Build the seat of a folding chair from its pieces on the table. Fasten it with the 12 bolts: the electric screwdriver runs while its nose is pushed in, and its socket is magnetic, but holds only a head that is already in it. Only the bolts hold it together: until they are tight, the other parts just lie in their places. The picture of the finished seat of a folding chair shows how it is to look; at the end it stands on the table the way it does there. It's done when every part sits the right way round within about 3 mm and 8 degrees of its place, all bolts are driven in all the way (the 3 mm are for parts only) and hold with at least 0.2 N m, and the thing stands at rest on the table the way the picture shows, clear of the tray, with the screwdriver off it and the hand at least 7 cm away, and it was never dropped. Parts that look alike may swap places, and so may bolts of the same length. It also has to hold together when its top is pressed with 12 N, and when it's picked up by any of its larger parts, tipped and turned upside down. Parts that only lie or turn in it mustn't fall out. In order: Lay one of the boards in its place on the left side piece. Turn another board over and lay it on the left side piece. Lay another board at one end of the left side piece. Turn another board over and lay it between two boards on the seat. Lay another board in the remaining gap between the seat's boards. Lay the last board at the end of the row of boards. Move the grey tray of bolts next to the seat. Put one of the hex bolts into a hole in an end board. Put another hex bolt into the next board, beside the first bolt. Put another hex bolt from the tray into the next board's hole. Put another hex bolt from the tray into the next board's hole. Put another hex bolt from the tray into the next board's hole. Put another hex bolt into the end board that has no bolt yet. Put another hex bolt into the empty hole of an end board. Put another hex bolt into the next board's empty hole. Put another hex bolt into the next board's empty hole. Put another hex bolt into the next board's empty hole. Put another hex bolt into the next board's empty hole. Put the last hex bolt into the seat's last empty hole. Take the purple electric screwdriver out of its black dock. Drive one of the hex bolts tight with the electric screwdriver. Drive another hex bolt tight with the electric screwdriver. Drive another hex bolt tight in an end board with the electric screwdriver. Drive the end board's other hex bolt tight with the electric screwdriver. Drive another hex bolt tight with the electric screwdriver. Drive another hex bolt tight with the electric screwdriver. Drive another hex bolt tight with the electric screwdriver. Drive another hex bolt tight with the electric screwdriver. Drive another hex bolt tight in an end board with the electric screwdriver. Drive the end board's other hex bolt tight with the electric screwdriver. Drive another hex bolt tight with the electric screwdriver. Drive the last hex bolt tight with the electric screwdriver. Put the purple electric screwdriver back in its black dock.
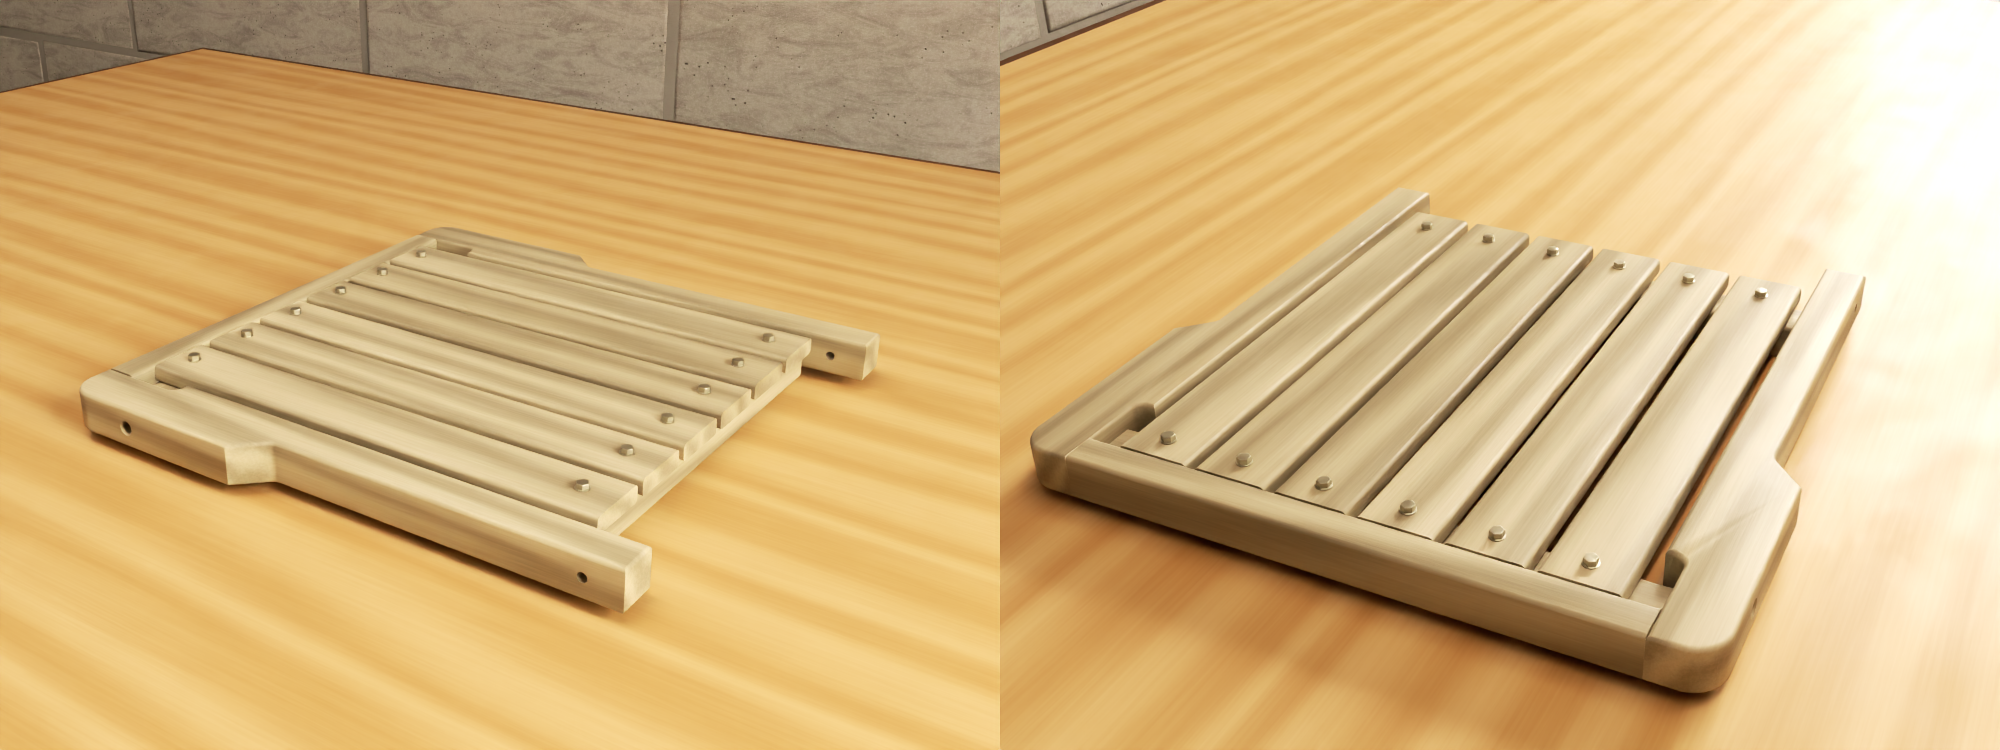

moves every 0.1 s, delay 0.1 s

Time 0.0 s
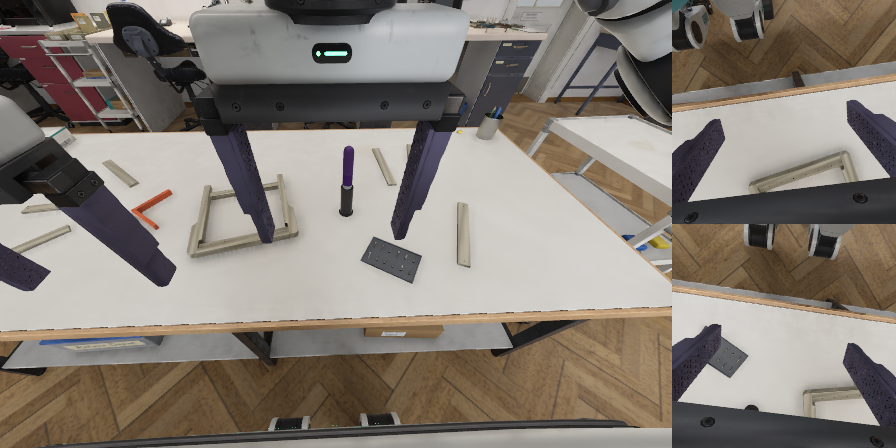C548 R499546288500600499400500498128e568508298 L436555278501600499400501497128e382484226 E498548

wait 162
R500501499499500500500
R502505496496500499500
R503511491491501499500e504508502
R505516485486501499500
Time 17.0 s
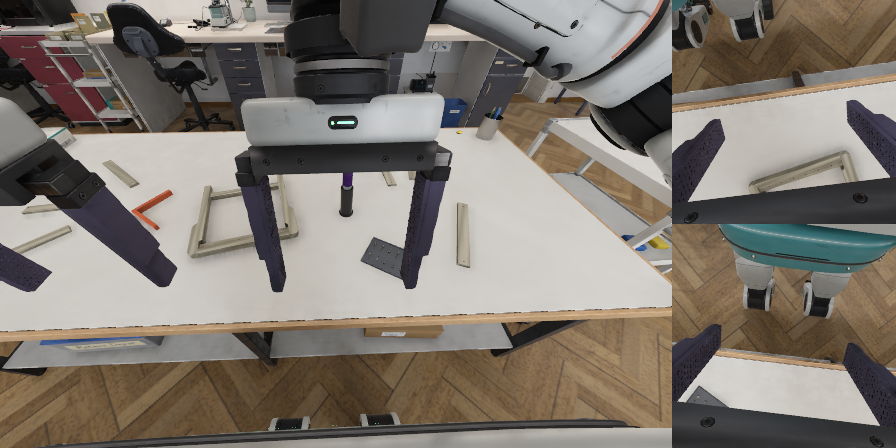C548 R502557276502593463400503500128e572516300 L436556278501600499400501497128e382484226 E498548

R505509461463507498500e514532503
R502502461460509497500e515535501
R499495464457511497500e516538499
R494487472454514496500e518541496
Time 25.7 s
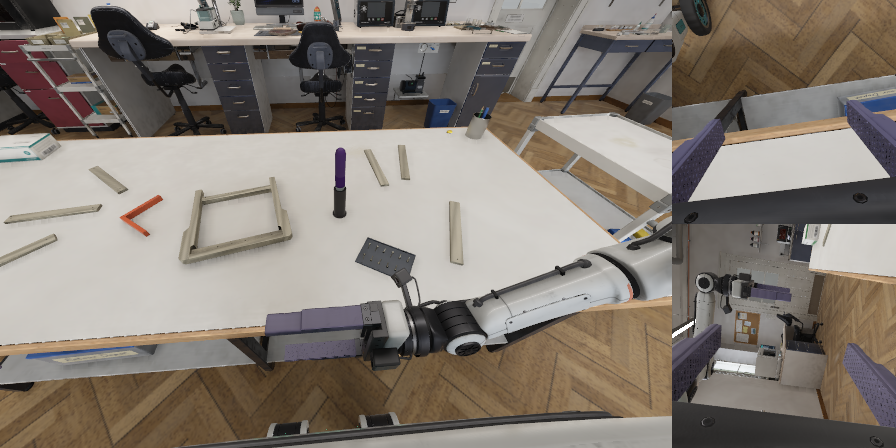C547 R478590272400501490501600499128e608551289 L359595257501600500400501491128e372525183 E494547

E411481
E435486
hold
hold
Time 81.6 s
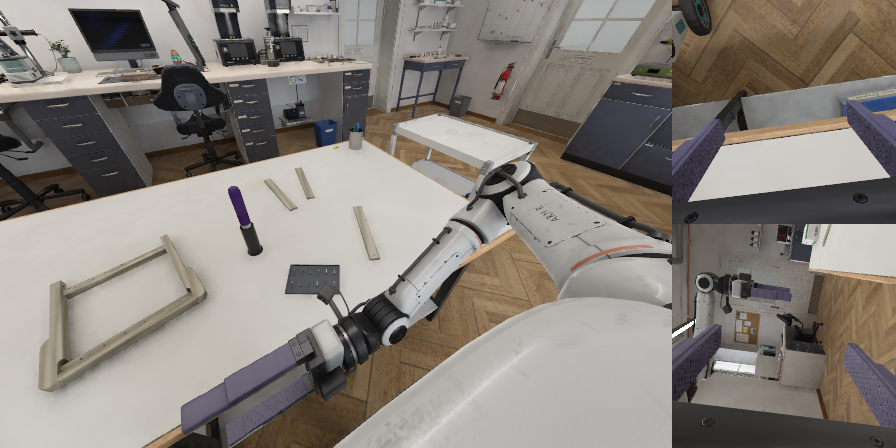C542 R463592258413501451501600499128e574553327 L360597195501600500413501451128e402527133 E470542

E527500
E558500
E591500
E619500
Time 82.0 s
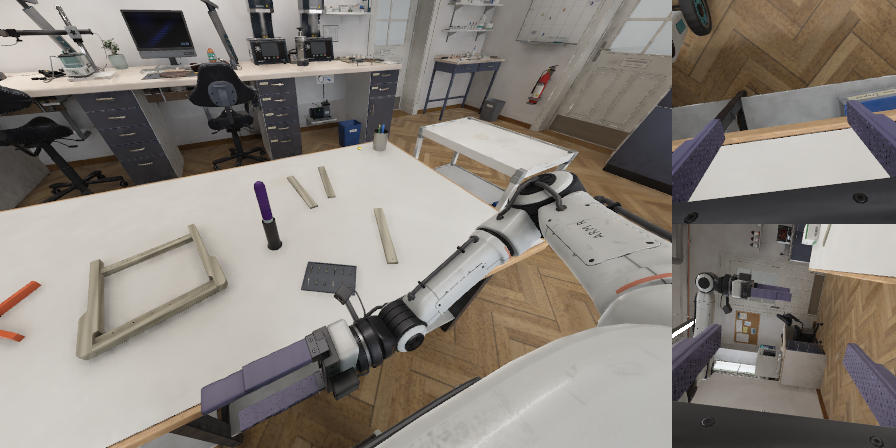C542 R467592263407501464501600499128e588553315 L357597217501600500406501465128e389527149 E479542

E637500
E643500
E636500
E618500
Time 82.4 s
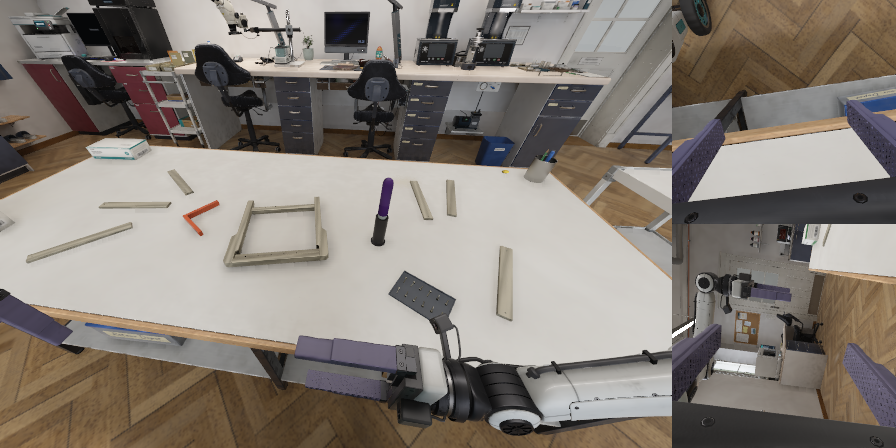C542 R493592275402501522500600498128e622553252 L375597298501600499403501522128e364527224 E512542

E589500
E554500
hold
hold
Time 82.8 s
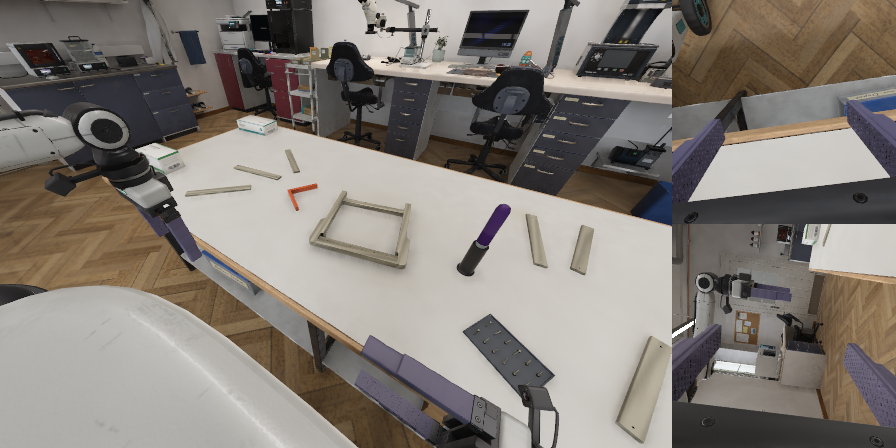C542 R511592275417501556500600498128e622553205 L409597339501600499418501557128e372527274 E534542

hold
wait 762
E506500
E526500
E553500
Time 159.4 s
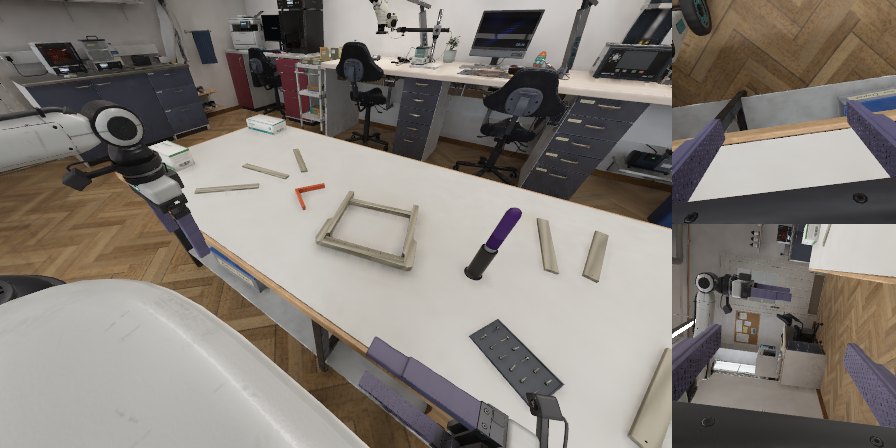C542 R512592275419500558500600498128e622553203 L412597342500600499419501559128e374527277 E535542

E573500
E571500
E549500
hold
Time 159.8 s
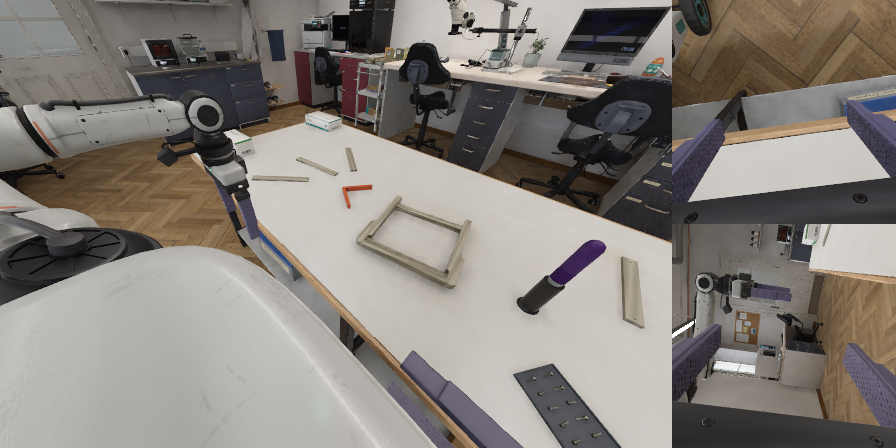C542 R523592270436501577499600499128e611553172 L444597360500600499437501577128e390527308 E550542

hold
hold
hold
hold
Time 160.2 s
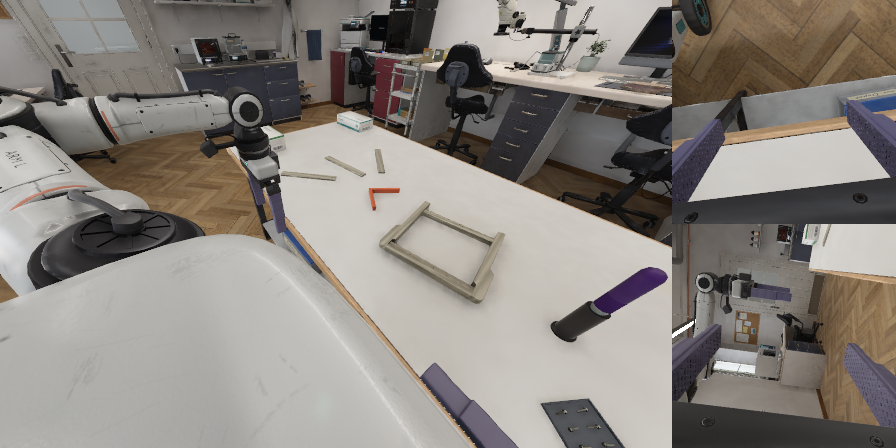C542 R527592268443500582499600499128e606553163 L456597365500600499444501583128e398527317 E555542

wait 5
L500494500
L500483500
L500471500e500503501
L500462500
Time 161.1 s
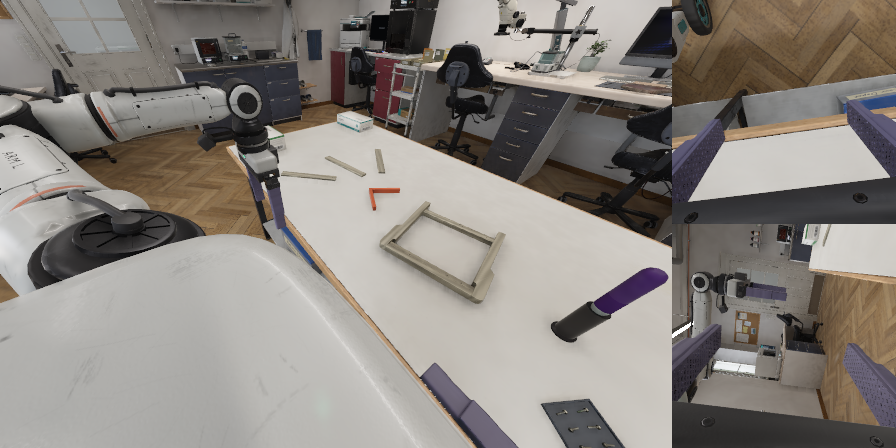C542 R527592268443500582499600499128e606553163 L456592365500600499444501583128e398527317 E555542

L500458500
L499459500e505496505
L500465499e505490504
L500475500e504488502
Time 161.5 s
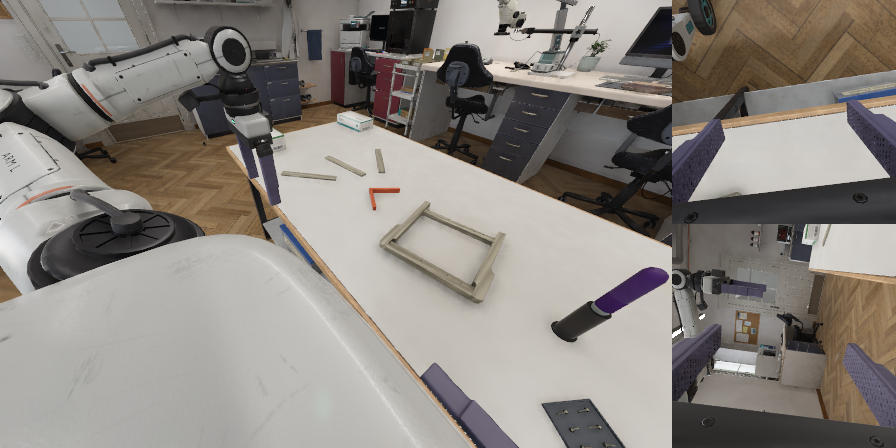C542 R527591268443501582499600499128e606553163 L456573365500600499444501583128e399526318 E555542

L500484501e503488500
L500489500
L500492500e501493499
L500496500
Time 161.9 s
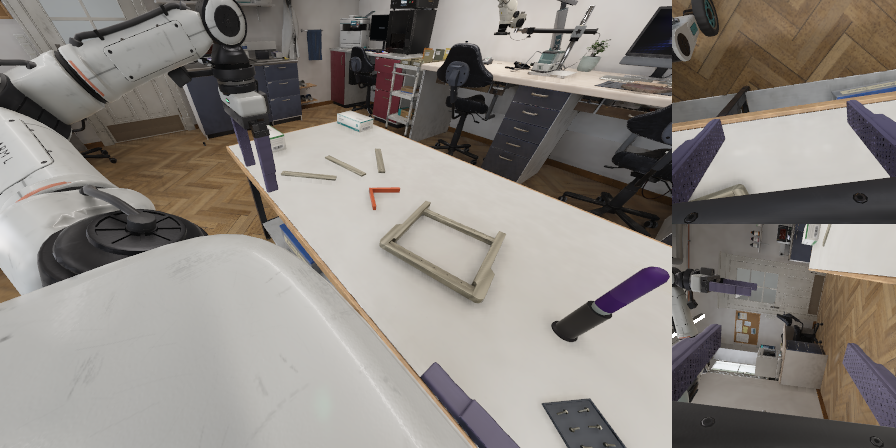C542 R527591268443500582499600499128e606553163 L456566365500600499444501583128e400522319 E555542

L500498500e500494498
L500499500
hold
hold
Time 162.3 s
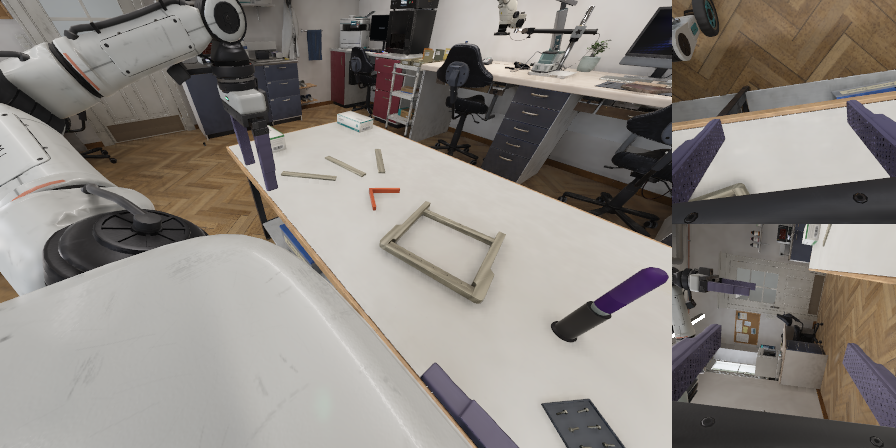C542 R527592268443500582499600499128e606553163 L456566365500600499444501583128e400520318 E555542

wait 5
B500500498
R501500499500501500500 L503500501 B501500493
R503500498500502500500 L508500502500501500500 B502500487
R504500497500502500500 L512500502500502500500 B503500480
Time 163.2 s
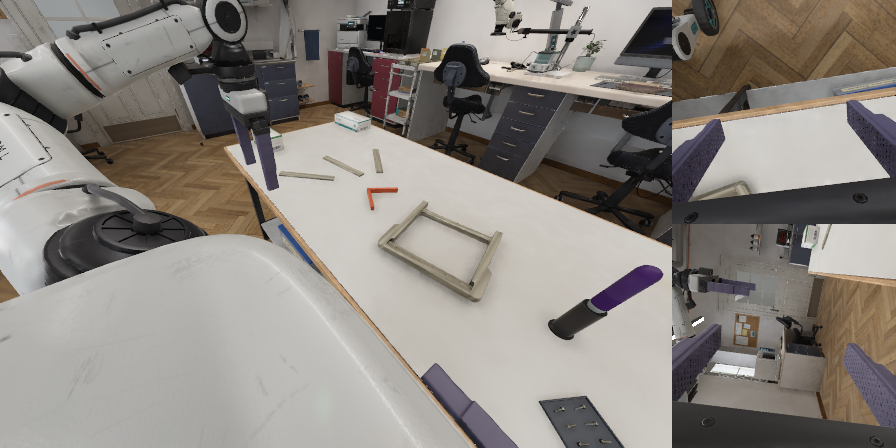C542 R527592268444501583499600499128e606554163 L457566365500600499444501583128e400520318 E555542

R505500496500502500500 L514500502500503500500 B503500473
R505500496500503500500 L515500503500503500500 B504500466
R505500496500503500500 L515500503500503500500 B505500461
R505501496500503500500 L515500502500503500500 B506500455
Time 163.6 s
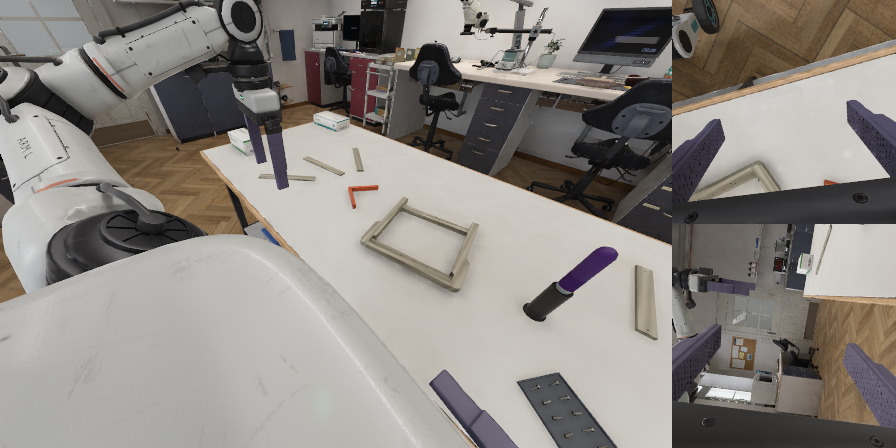C542 R529591266447501585499600499128e606554160 L463566366500600499447501585128e402522322 E555542

R504500496500503500500 L514500502500502500500 B506499449
R505500496500503500500 L513500502500502500500 B507499444
R505500496500502500500 L513500501500503500500 B507500440
R504500497500502500500 L512501501500503500500 B508500435
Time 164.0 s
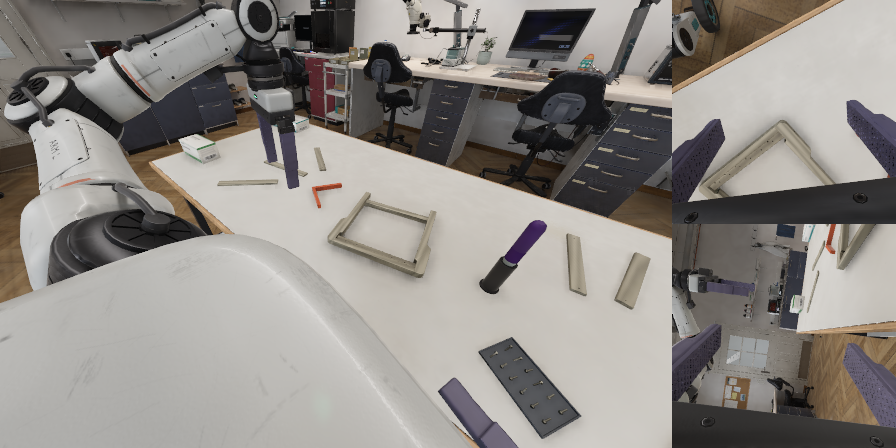C542 R531592264451501587499600499128e605555156 L469566367500600498451501587128e406525328 E555542

R502500497500502500500 L510501501500502500500 B509499431
R503500496500502500500 L511499501500502500500 B509499427
R503500497 L510500501e510512510 B509499424
R502500498500501500500 L507500501501501500500 B509500422
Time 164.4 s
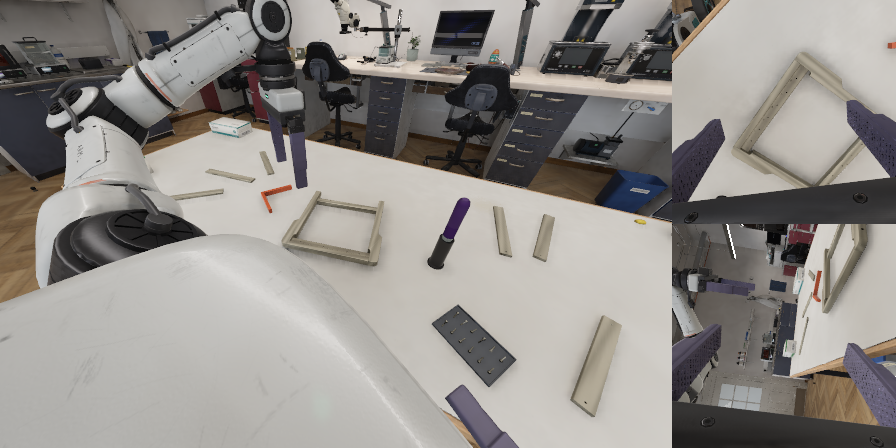C542 R533592263454501589499600499128e604555154 L474566367500600498454502589128e409529332 E555542

R502500498 L506500500 B510500420
R502500498500501500500 L506500500500501500500e504500503 B510499418
L505500500500501500500 B510499418
R501500499501501501500 L503500500 B510499417
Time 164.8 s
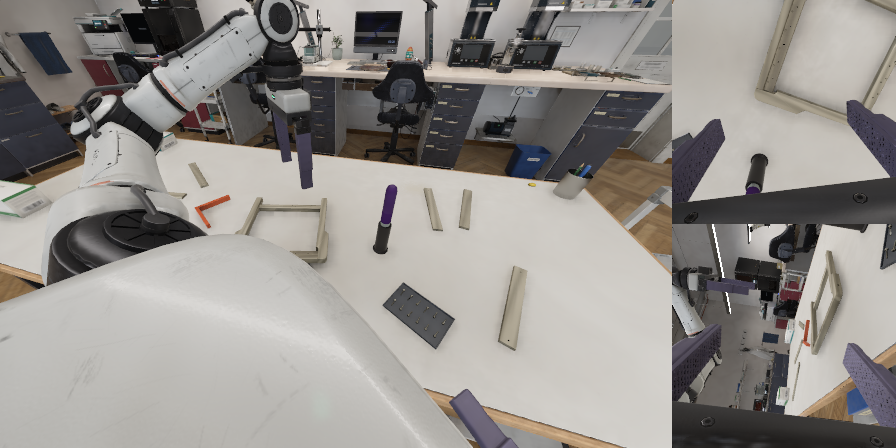C542 R534592262455501589499600499128e603555152 L477566368500600498455502589128e412532334 E555542

B511499417
L501500500 B511499418
L500500500 B510500420
R499500501 L498499500 B509500422
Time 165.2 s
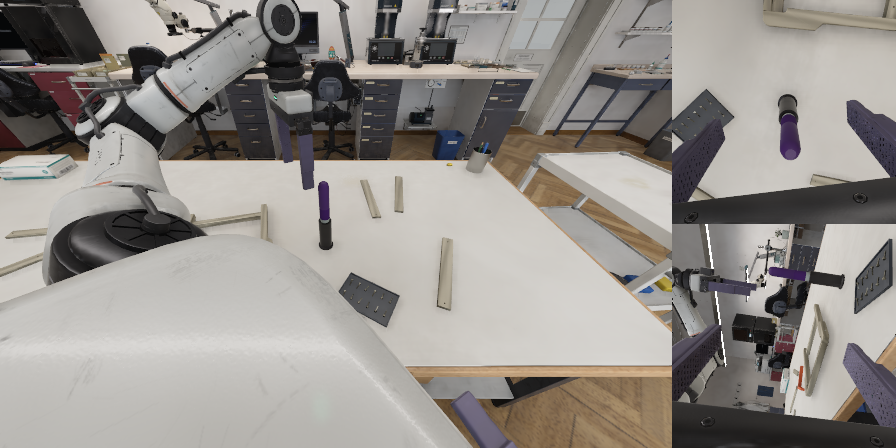C542 R534592262456500590498600499128e601556149 L477566368500600498455501589128e417532337 E555542

L496499499 B509499424
R499500501500499500500 L496500499e495498496 B509499426
R499500501 L495500499500499500500 B509499430
R497499502500498500500 L493500500 B508500434
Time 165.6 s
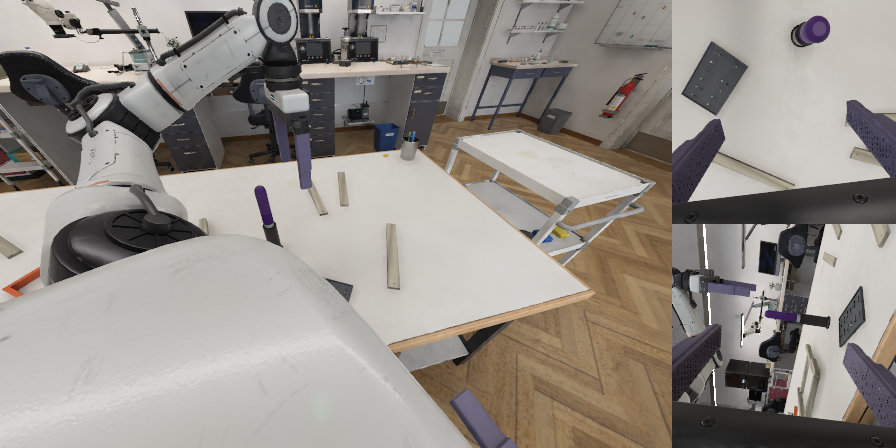C542 R533592262455500589499600499128e603555152 L476566367500600498455501589128e412531334 E555542

R496499503e504496508 L491500500500498499500e491495493 B508500438
R497500503500498500500 L490500499 B507500443
R497501503500498500500 L490500499500498500500 B506499448
R497501503500498499500 L489500498500497500500 B506499453
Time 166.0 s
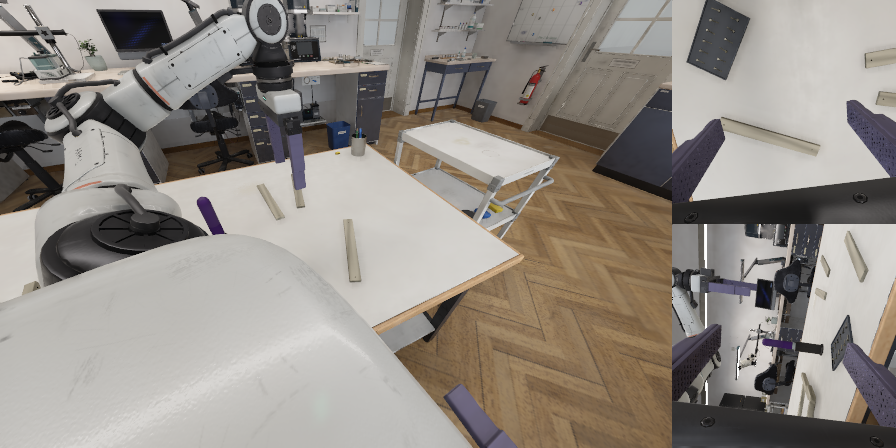C542 R532592263452500588498600499128e604555154 L472566367500600498453502588128e410530332 E555542

R496500503500498499500 L488500498501497500500 B505500459
R496500504499497500500 L487500499500498500500 B504500466
R495500504499497500500 L485500499500498500500e489489486 B504500472
R495500504500497500500 L485500498500497500500 B503500478
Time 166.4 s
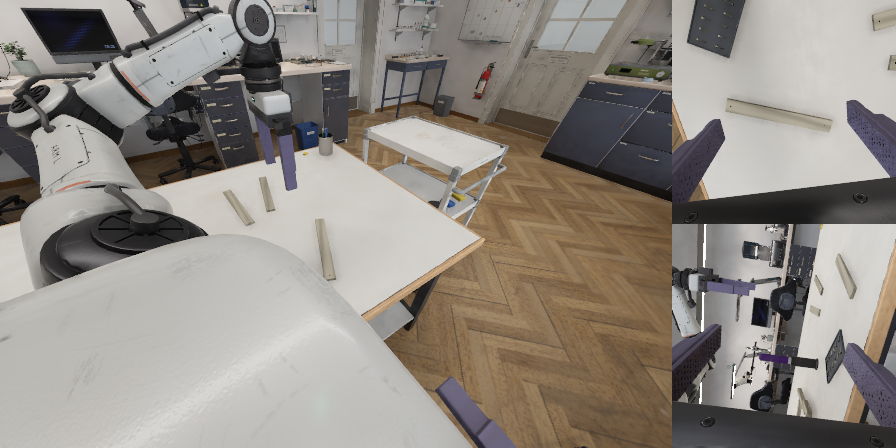C542 R530592265449501586499600499128e605555157 L466566367500600498449502586128e407527328 E555542

R495499504 L486499497500497500500 B502500484
R495499504500497500500 L485499498500497499500 B501500491
R495500504500497500500 L485500498500497499500
R496501504500497500500 L486501498500497500500
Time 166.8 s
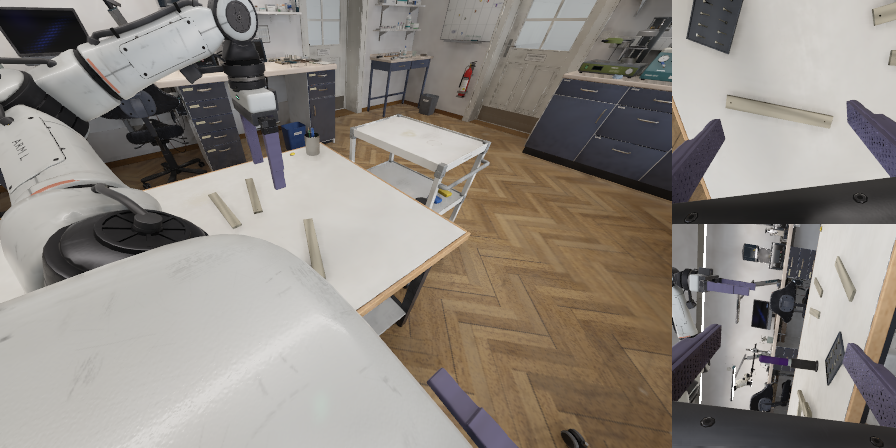C542 R528591267445501584499600499128e605554159 L460566366501600498445502584128e403522323 E555542

R496501503 L490500498
L495500499
L498500499e499495497
hold
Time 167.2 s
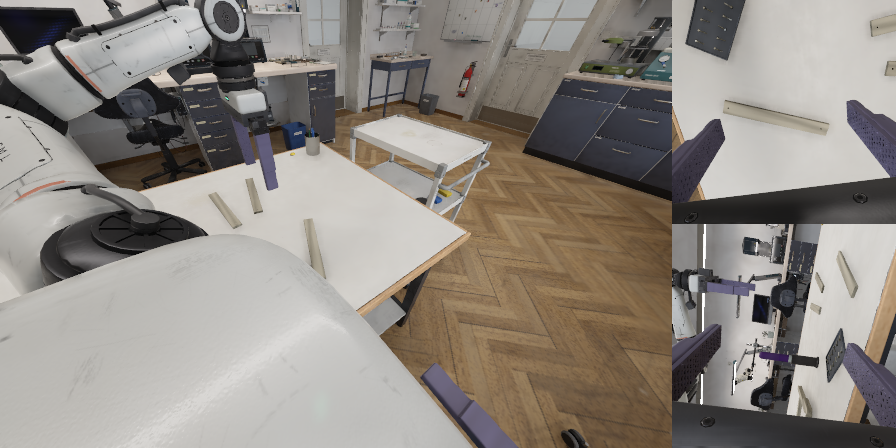C542 R527592268444501583499600499128e606554162 L456566365501600499444502583128e400521319 E555542

hold
hold
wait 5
B502500500
B511500500
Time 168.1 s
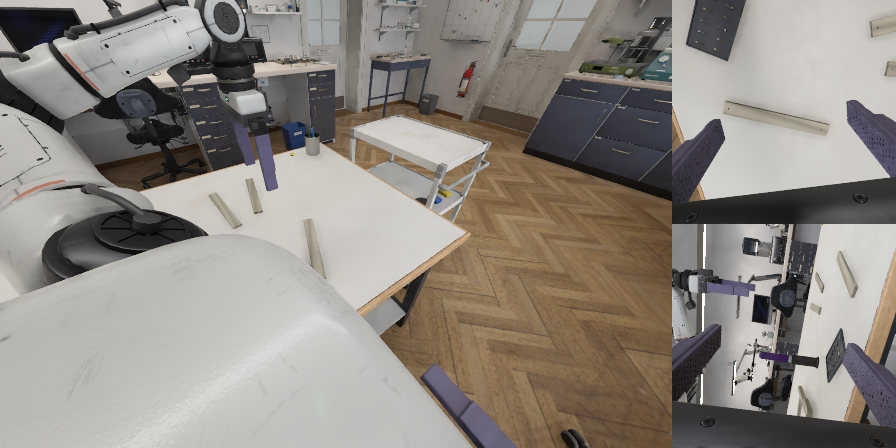C542 R527592268444501583499600499128e606554162 L456566365501600499444502583128e400520318 E555542

B526500500
B539500500
B545500499
B542500499
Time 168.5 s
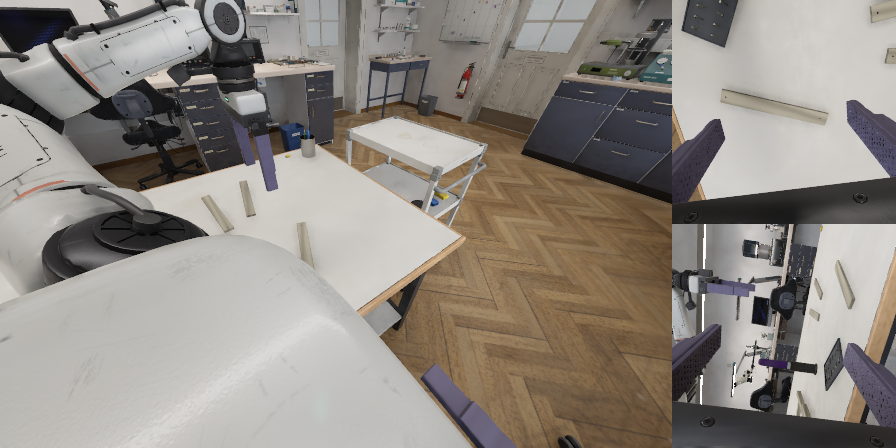C542 R527592268444501583499600499128e606554162 L456566365501600499444502583128e400520318 E555542

B530500500
B513500500
hold
hold
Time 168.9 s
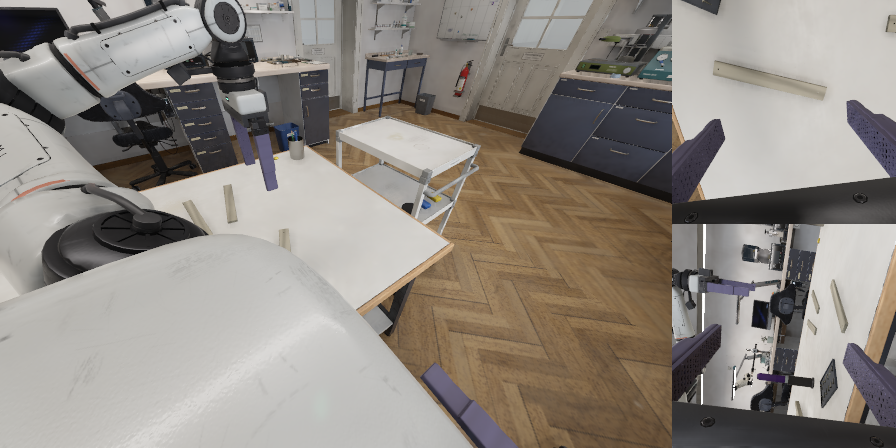C542 R527592268444501583499600498128e605554162 L456566365500600498444502583128e400520318 E555542

hold
hold
hold
hold
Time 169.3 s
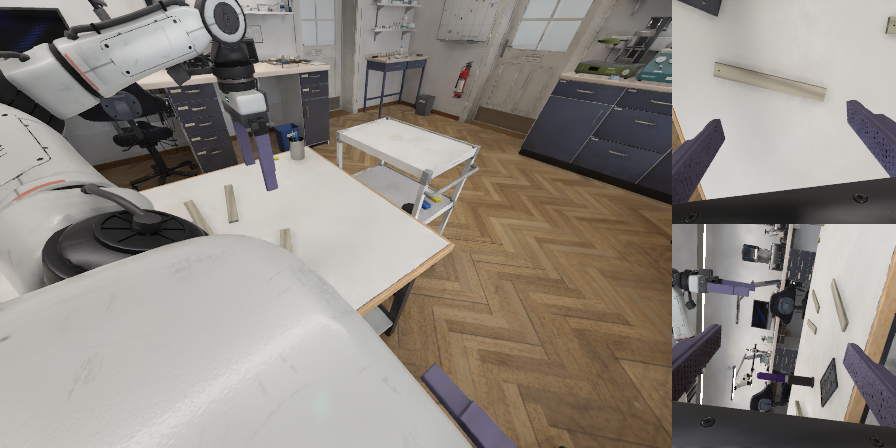C542 R527592268444501583499600499128e606554162 L456566365501600499444502583128e400520318 E555542

hold
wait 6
L500500501500499500500
L498502505500496499500
L495504512499492497500e499504500
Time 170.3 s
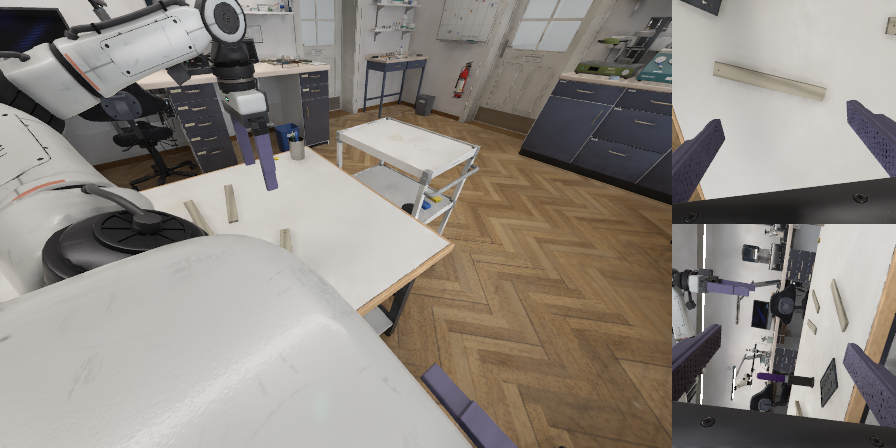C542 R527592268444501583499600499128e606554162 L456566365501600499443502582128e400520318 E555542

L490507519499487496500
L486510525499481496500e499508502
L480514529498476495500e499511503
L474518533498473495500e499511503
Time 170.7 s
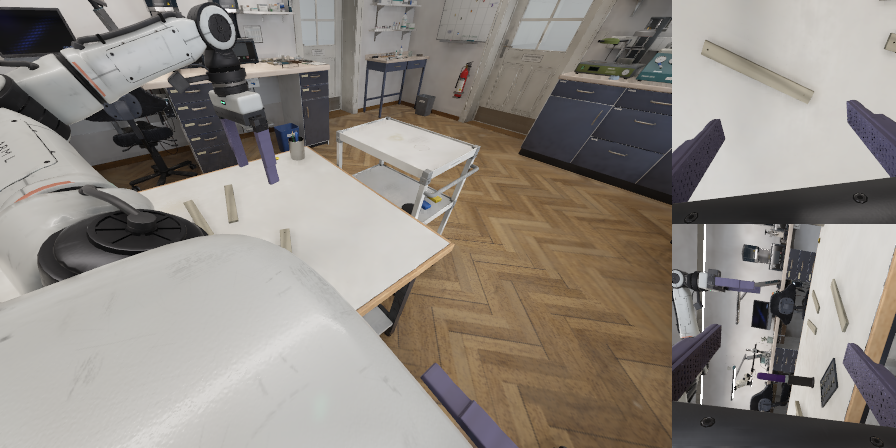C542 R527592268444501583499600499128e606554162 L451570374508600497425507566128e400522319 E555542

L466523535498470496500e500512503
L459528535498468497500e500512503
L452531533497466499500e500513503
L447533529498465501500e501512503
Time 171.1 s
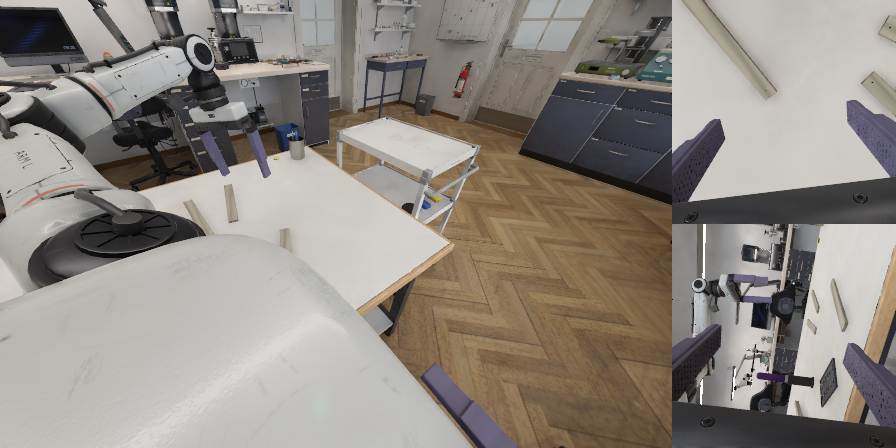C542 R527592268444501583499600499128e606554162 L434581389515599498404515524128e400528320 E555542

L443536523498466503500e501512502
L440534516498467504500
L441531510498469505500e501509502
L443529503498473506500
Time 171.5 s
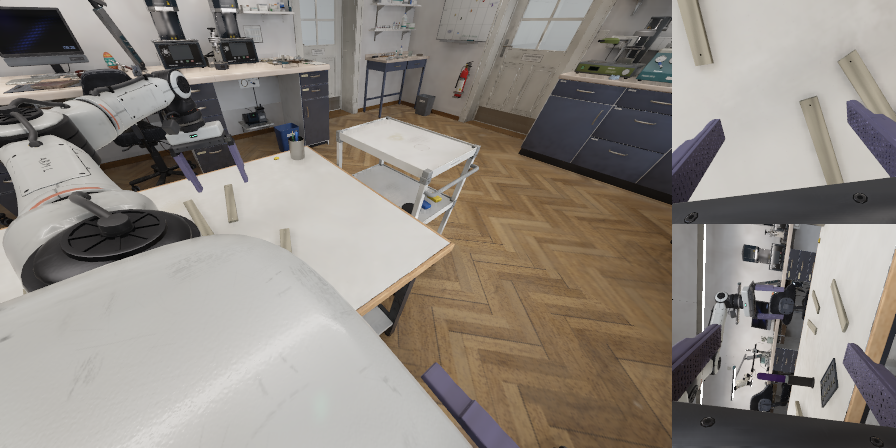C542 R527592268444501583499600499128e606554162 L409596398512599500405512473128e401532322 E555542

L450524500499477506500e501509502
Re500499501 L457519497499480506500
L466514496499484505500e500506501
L476509497500490504500
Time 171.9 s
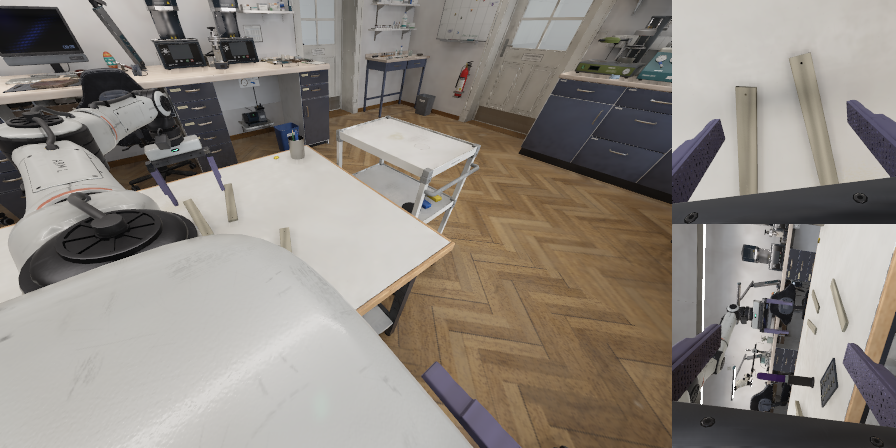C542 R527591268444500583499600499128e606555162 L388605397504600500419504442128e402535324 E555542

L487505498500495503500
L494501499
hold
L500500500500500500500
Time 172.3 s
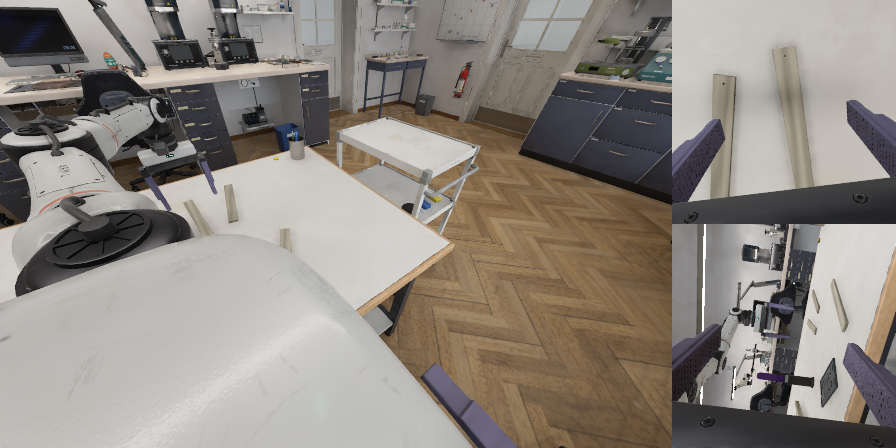C542 R527592268444501583499600499128e606554162 L383607397501600501423501436128e402537324 E555542

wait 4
L500501500500500500460
L500509500500500500460
L501519500500500500460
L501522501
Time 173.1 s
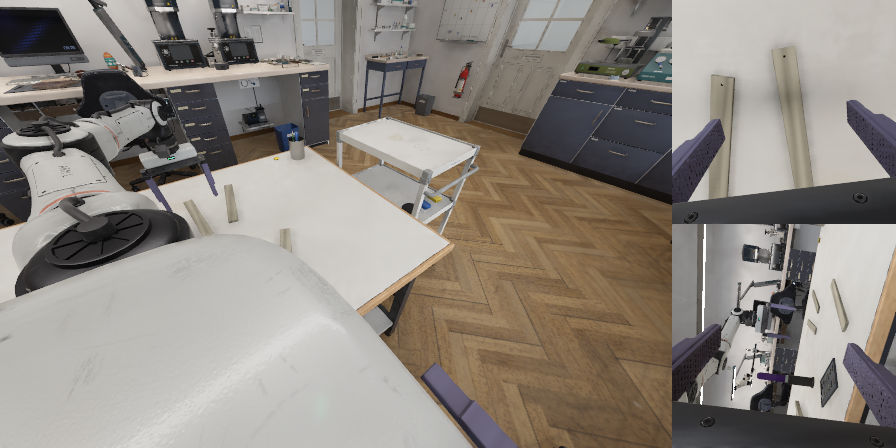C542 R527592268444501583499600499128e606554162 L383610397501600500423501436128e402537324 E555542

L500520501500500500460
L500515500500500500460
L500510500500500500468
L500506500
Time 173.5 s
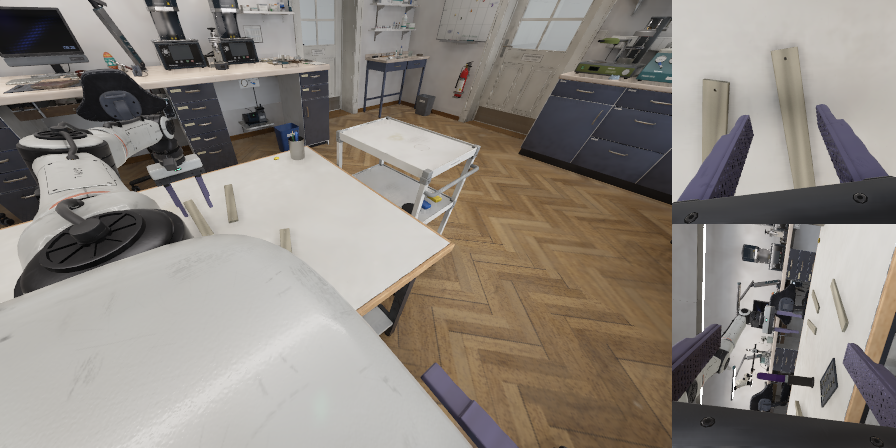C542 R527592268444501583499600499128e606554162 L384618397501600500423501436057e403539325 E555542

L501504500
hold
L500501500
hold
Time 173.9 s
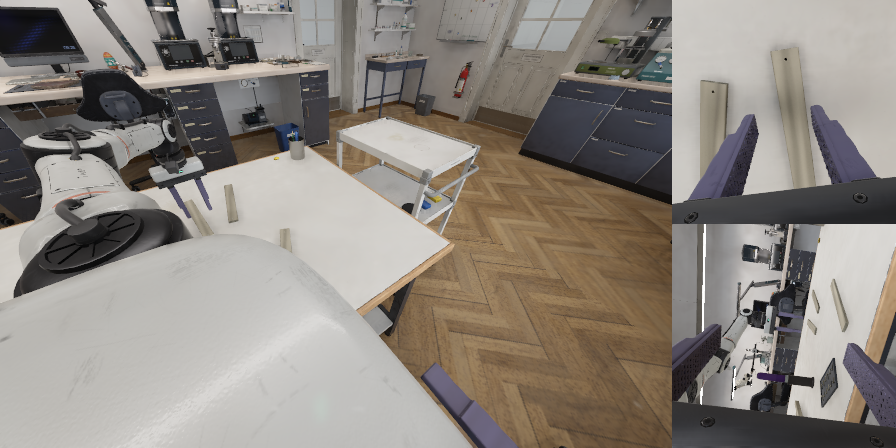C542 R527592268444501583499600499128e606554162 L384620397501600500423501436056e403540325 E555542

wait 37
L500500500500500500496
L498507500
L495516500
L493522500500499500506
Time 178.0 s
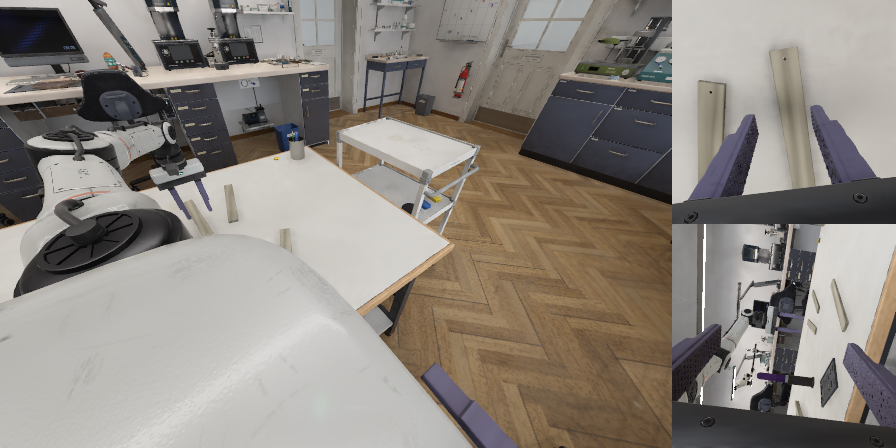C542 R527592268444501583499600499128e606554162 L383622397501600500423501436052e404540326 E555542

L493524500
L494521500
L497515501
L498510501
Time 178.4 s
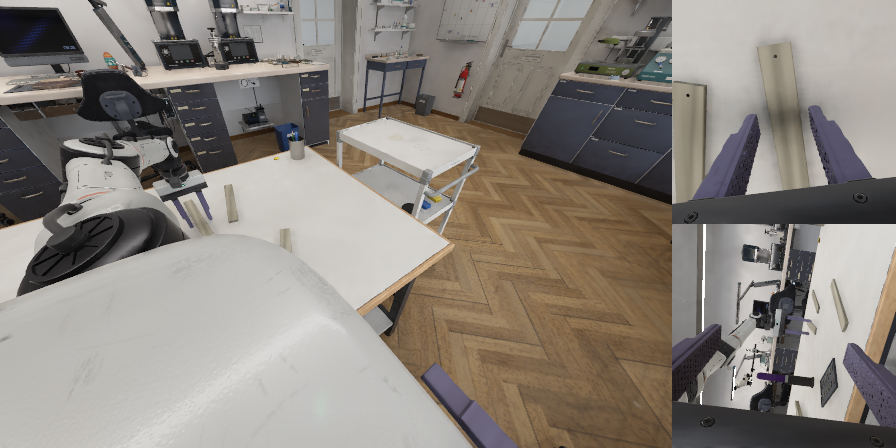C542 R527592268444501583499600499128e606554162 L380632396501600500424501436052e407544329 E555542

L499507500
L500505500
L500504500
hold
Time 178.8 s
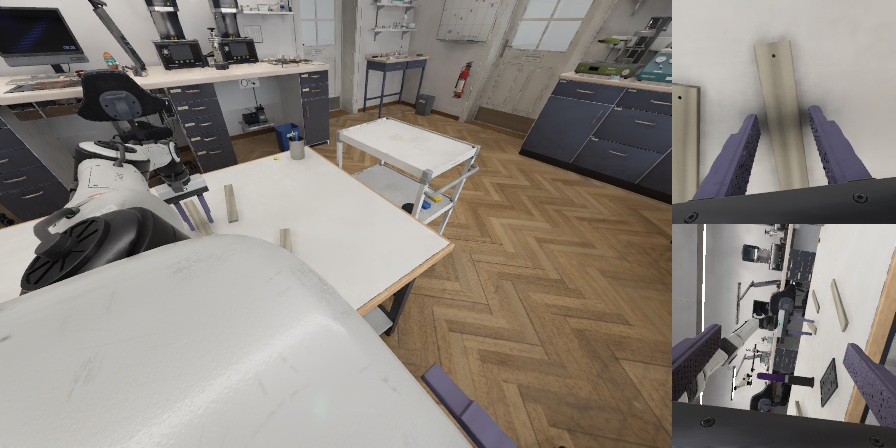C542 R527592268444501583499600499128e606554162 L380635397501600500423501436052e409546331 E555542

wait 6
L500500500500500500494
hold
hold
hold
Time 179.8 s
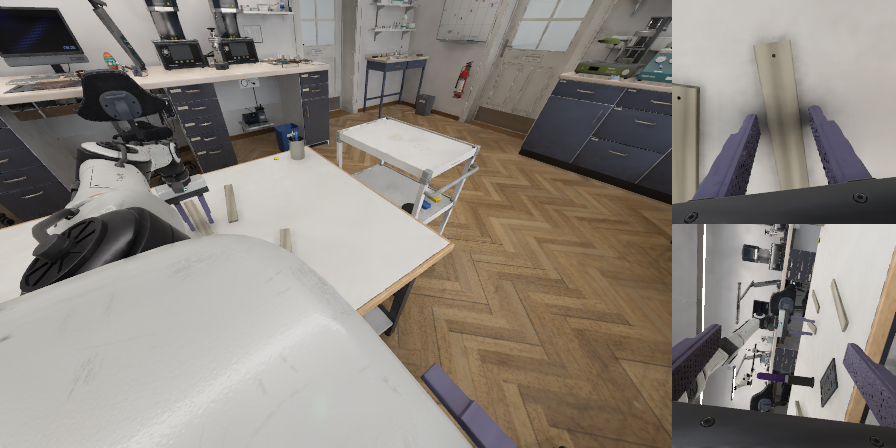C542 R527592268444501583499600499128e606554162 L380635397501600500423501436049e409546331 E555542

L500500500500500500494
hold
L500500500500500500494
hold
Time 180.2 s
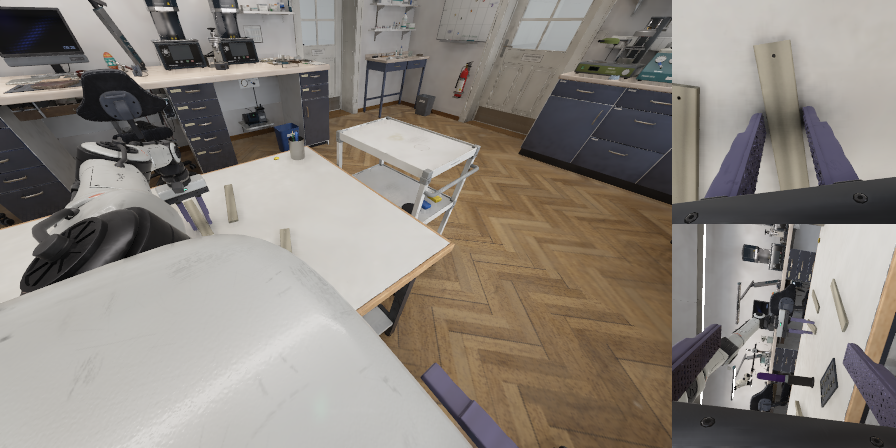C542 R527592268444501583499600499128e606554162 L380635397501600500423501436034e409546331 E555542

L500500500500500500494
hold
L500500500500500500494
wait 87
L500494500
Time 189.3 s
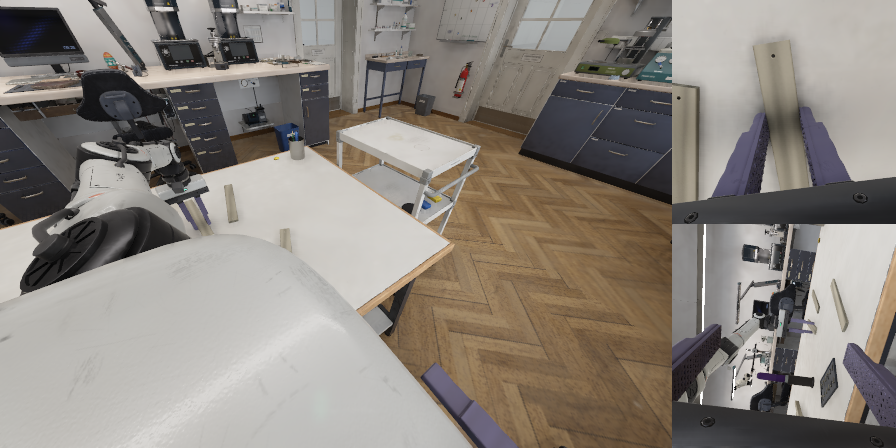C542 R527592268444501583499600499128e606554162 L380635397501600500423501436033e409546331 E555542

L500485500
L499478499
L499476500
L500480501
